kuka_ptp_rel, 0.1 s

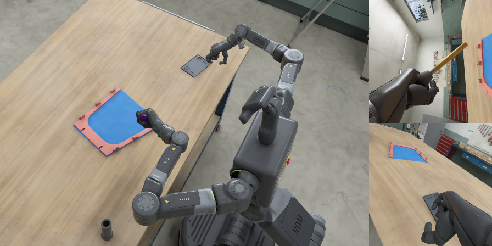R joints 60 88 -58 72 130 -66 -50, 439 -552 71, -8 24 -97, 89 45 4, 20, tips 17 22 106, 17 71 108, 6 43 74, -10 40 66, -21 39 60. L joints 93 40 -88 129 -4 -79 35, 562 93 248, 87 33 -36, -48 73 -48, 0, tips 36 -63 103, 20 -36 71, 6 -35 71, -9 -30 66, -21 -29 65. Torso joints 186. Base. Camera 77 979 1631, 17 -57 -80, -89 -44 12

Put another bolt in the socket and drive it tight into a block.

R: GRIP(20.6)
